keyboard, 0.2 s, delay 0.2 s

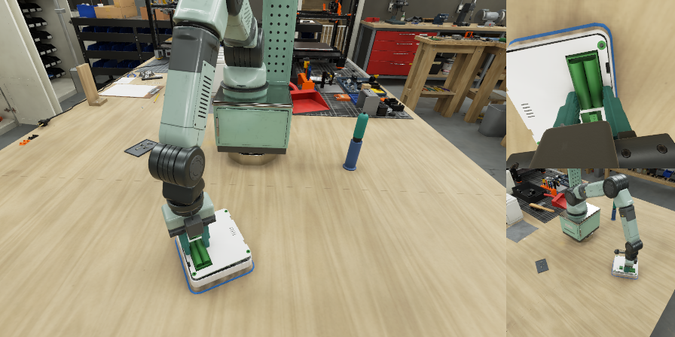R -119 476 389, 3 100 5, -90 5 -44, 33. Camera 534, 1 57 82, 100 -2 0

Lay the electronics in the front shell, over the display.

> a1 f1 s1 x10
